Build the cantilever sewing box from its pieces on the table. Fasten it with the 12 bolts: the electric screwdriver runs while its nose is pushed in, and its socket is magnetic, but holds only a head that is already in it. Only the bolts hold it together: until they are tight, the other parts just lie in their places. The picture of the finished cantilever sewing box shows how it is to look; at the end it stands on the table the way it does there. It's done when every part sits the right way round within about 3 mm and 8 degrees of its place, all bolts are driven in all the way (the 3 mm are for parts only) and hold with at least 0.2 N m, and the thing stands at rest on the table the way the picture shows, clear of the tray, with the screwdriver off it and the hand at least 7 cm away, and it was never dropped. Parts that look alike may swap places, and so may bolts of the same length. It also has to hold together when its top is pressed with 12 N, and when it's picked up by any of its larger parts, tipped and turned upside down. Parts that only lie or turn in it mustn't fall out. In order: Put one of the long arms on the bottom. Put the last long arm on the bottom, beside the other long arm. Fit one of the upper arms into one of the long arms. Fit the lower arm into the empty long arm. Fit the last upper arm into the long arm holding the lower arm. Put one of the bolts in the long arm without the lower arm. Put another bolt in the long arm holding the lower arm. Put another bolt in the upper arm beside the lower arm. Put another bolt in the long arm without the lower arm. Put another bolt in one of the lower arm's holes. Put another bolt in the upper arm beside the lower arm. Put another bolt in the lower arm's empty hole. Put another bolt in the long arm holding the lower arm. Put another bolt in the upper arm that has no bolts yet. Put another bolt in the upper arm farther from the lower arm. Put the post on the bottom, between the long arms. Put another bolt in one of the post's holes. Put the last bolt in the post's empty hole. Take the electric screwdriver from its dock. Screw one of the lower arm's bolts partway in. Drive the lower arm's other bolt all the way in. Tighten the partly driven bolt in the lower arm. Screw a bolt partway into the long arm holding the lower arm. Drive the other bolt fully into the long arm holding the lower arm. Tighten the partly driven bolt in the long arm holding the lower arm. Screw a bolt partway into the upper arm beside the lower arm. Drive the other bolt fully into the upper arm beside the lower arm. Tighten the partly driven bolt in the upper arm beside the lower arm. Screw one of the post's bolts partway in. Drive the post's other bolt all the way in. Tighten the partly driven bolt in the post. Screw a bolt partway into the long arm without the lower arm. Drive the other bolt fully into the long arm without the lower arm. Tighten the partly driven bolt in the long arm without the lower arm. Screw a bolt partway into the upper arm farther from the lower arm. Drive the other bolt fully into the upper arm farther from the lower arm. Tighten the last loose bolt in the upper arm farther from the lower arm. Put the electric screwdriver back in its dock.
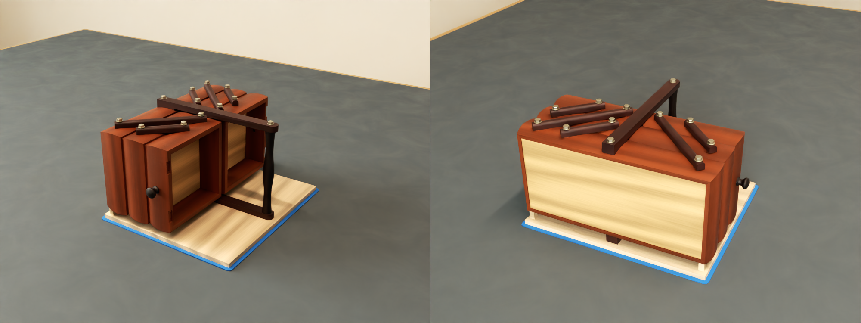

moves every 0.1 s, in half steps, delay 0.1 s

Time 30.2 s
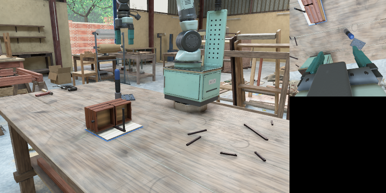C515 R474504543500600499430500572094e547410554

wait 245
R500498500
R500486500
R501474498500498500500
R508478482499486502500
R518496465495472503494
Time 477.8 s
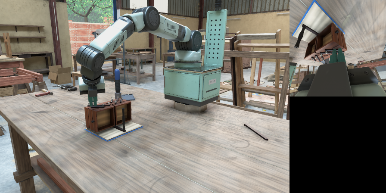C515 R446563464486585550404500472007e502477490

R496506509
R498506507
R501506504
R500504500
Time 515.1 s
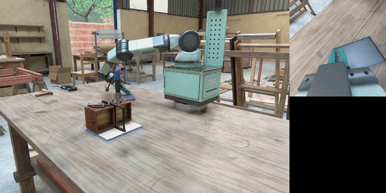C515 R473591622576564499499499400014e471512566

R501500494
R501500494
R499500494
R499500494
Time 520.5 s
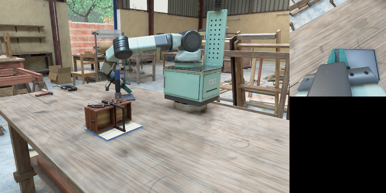C515 R474589621569567527537500407014e471508545

R500516500
R500512500
R498508500500498500500
R500508500
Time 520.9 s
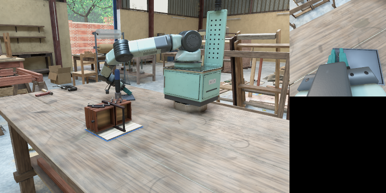C515 R474592622571565529538500408014e471512545

R500506498500500500500
hold
hold
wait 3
R502504500500500500496
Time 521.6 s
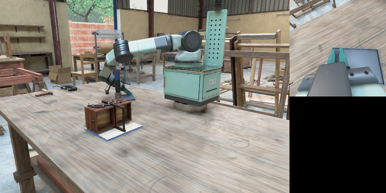C515 R474592621571564530539500408014e471513545

hold
R500504500498500500497
hold
R500504500500500502497
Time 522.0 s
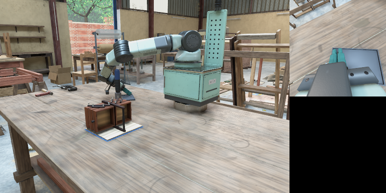C515 R474592622571564529539499408007e471513545

R500504500500500502500
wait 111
R500500500
R500488500
R500468498e502492481
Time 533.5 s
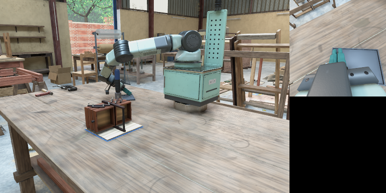C515 R474592622571564529539500408006e471513545

R496444493497500505500e503476468
R491430481494498510500
R482416467492496516500
R477412454491496523500
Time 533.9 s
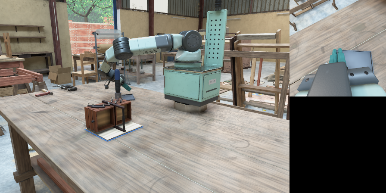C515 R473582620568568529539500408006e472507539

R473408447490496525500
R472412445488496526500
R470412443486494528500
R471418439484492528500
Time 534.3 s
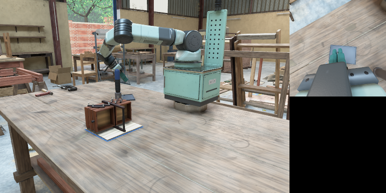C515 R468563609554580525542500409006e475485530

R470420435484492528500
R469422431484490528500e553408465
R468422426482488529500
R469428423482486527500
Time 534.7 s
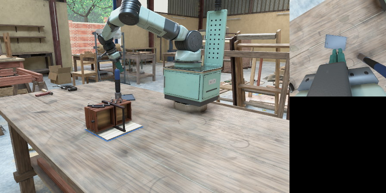C515 R461546596534592518548500412006e485463522

R470434419480484527500
R468438411478482530500
R471446406478480530500
R474452399478478528500e572438491
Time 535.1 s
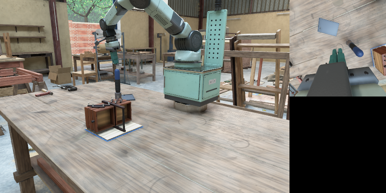C515 R455531578512599507558499419006e500445517

R475460397476476526500
R478470392475474525500
R482484389475472523500e554452520
R487498386474470521500
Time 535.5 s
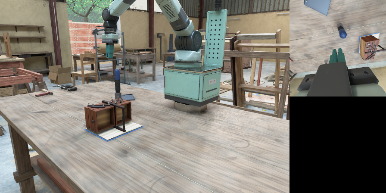C515 R450522556492599491572499430006e515432517

R491510385474468519500
R494520388475468516500
R498530391479468513500
R503540394480466511500e485514489
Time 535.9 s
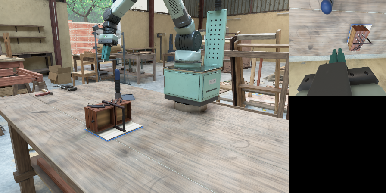C515 R447524533483594470586499449006e521426520

R507550402481468507500
R509558411485470506500
R510562421489472505500
R511562434490474502500
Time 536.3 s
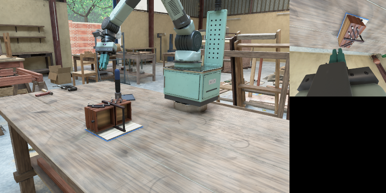C515 R449534511486588455595499470006e516431517

R511562442492478500500
R511558450494482501500
R509556459496484501500
R507552469496488501500
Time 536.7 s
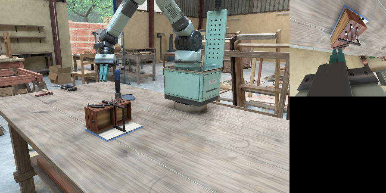C515 R451547499493585448599500486006e510438512

R504548481498492500500e479536480
R500542490
R501534496
R502526500
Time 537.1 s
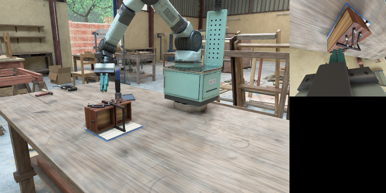C515 R452557494496585447600500493006e505446509

R500520502
R500512502
R500506500
hold
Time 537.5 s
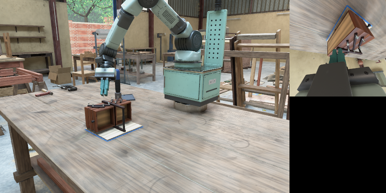C515 R452561494496585447600500493006e503448508

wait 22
R500500498
R501502494
R502506489
R502506489
